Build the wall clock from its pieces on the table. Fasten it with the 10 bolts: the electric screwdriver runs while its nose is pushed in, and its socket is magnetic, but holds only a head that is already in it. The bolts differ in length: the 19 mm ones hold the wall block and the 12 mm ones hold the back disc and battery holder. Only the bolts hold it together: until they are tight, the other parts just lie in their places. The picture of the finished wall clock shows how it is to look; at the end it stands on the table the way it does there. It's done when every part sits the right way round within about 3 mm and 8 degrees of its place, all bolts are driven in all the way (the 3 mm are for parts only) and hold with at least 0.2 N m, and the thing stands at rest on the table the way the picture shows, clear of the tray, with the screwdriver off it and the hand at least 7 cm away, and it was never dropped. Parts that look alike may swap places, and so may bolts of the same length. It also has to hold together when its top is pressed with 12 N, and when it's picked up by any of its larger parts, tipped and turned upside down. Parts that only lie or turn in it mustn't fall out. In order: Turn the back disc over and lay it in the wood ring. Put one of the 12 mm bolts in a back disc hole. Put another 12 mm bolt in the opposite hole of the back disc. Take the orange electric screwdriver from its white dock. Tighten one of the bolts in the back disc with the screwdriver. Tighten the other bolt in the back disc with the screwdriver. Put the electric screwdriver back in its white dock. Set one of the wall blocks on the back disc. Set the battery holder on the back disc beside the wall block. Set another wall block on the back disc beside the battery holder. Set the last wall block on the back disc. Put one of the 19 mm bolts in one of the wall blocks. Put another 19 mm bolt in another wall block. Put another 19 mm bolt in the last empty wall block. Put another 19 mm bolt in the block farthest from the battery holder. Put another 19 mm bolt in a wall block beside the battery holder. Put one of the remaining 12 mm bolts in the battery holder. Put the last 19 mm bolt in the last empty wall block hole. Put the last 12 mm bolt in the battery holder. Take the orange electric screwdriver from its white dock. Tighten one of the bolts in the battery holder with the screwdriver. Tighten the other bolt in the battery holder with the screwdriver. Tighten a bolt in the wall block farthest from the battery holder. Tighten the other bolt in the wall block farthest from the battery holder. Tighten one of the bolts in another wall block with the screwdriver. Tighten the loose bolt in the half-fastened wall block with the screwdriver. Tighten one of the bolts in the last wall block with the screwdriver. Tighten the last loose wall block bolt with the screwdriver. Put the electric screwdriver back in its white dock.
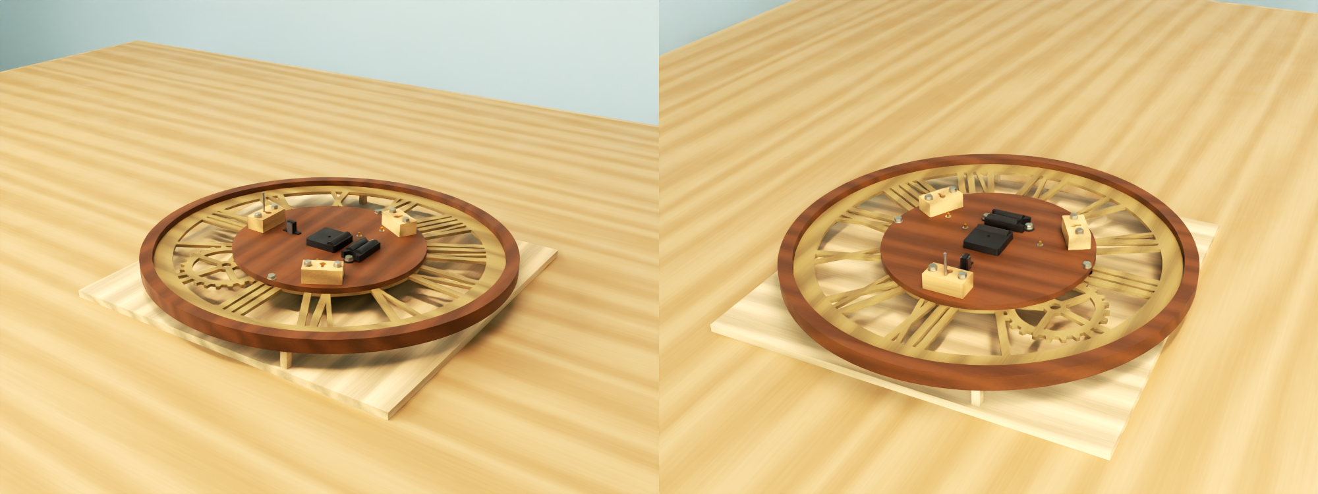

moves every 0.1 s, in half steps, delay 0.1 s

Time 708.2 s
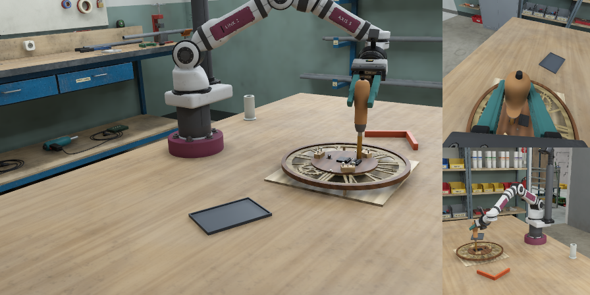C518 R577562502460550423411500546034

R498506499
hold
hold
hold
R500506500
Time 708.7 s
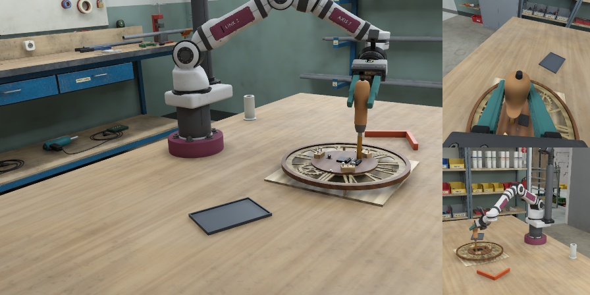C518 R577563502460550423411500546034

hold
hold
hold
R498506499
hold
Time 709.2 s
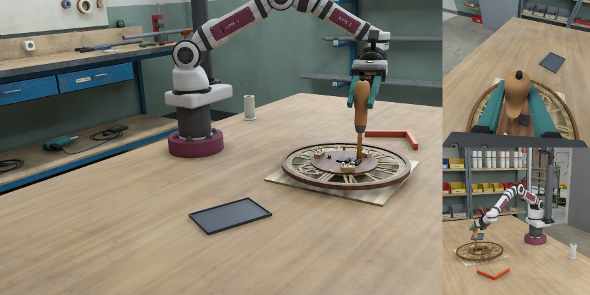C518 R577563502460550423411500546034

hold
R500506500
hold
hold
hold
